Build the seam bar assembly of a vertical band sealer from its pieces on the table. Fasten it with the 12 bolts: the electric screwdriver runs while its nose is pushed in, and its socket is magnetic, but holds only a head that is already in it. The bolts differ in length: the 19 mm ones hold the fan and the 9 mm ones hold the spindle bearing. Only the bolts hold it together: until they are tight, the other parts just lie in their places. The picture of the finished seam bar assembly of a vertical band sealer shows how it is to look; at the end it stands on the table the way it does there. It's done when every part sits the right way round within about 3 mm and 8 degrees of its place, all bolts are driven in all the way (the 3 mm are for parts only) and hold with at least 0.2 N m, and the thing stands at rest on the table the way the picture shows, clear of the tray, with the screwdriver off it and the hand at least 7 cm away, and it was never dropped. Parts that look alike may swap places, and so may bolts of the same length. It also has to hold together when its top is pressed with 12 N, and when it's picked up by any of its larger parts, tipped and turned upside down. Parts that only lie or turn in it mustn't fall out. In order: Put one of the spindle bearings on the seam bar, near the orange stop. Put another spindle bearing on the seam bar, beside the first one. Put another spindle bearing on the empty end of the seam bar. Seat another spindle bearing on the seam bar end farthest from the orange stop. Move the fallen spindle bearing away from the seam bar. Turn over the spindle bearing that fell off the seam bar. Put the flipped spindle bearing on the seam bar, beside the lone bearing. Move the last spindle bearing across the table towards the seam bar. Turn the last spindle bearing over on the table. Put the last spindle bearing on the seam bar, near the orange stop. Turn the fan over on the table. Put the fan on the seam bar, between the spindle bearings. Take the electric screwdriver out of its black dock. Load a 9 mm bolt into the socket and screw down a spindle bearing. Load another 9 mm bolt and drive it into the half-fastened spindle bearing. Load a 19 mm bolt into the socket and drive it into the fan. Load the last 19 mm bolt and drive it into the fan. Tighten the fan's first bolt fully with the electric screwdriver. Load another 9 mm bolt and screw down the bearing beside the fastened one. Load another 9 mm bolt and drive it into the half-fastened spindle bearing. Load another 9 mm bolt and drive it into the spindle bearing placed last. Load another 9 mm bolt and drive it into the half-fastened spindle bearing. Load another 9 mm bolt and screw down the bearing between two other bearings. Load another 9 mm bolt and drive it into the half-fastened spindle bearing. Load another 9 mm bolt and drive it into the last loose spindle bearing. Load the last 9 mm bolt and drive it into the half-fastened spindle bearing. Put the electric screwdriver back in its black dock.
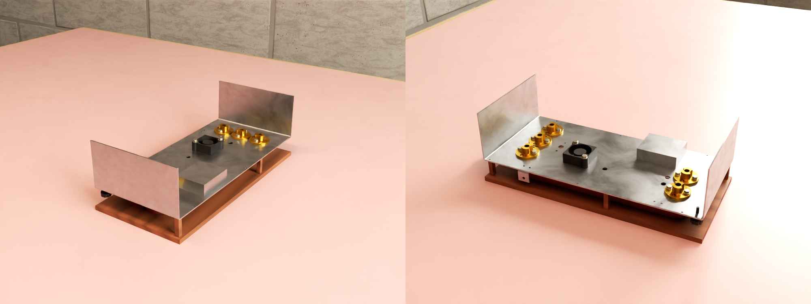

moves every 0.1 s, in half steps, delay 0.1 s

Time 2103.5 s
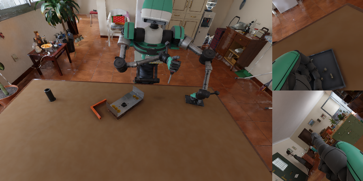C542 R589599420584492446445488417000t566594580i522536569m505532558r489529554l473536568e484633464 L648690426525596491497492400000t517462606i519448608m507457569r490459561l479460556e653610477

L499482502r500500501
L499490502
hold
hold
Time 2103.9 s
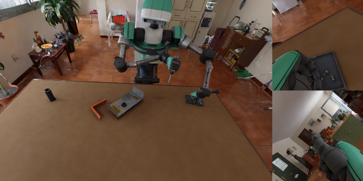C542 R589599420584492446445488417000t566594580i522536569m505532558r489529554l473536568e484633464 L648687426525596491498492400000t517462606i519448608m507457570r490459562l479460556e654609478

hold
Lm500500501
hold
hold
hold
Li500502499
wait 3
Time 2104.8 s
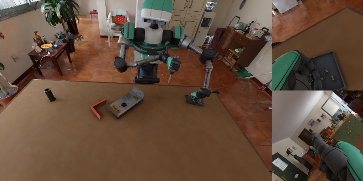C542 R589599420584492446445488417000t566594580i522536569m505532558r489529554l473536568e484633464 L648687426525596492498492400000t517462606i519449608m507457571r490459562l479460556e654609478

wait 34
L500496500
R499498502500502500500 L494486501497504501500
R498498499500504500500 L489474502493510503500
L481470504485518504500e526474522
R500498500501504503500 L473474504478524507500
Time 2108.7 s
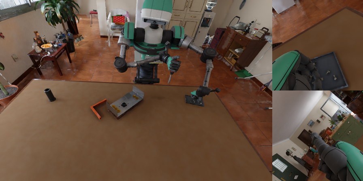C542 R589599420583491445444488418000t566594580i522536569m505532558r489529554l473536568e484633464 L647685426524596489494490401000t517462606i519449608m507457571r490459562l479460556e655607479

R499498502501504503500 L468480508476528511500
R500498500500504500500 L468482508476528511500
R500498500500504500500 L468482508475528509500
R500498500500504500500 L468482508475530509500
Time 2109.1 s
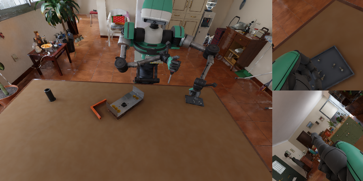C542 R589599420582491443442487419000t566594580i522536569m505532558r489529554l473536568e485633464 L640680427514594468476471407000t517462606i519449608m507457571r490459562l479460556e662603486

R498498499502504501500 L467482507473528508500
R498500499502504501500 L466482504471526507500
R497498501 L466482504470524506500
R497498501499504502500 L467484507470524506500
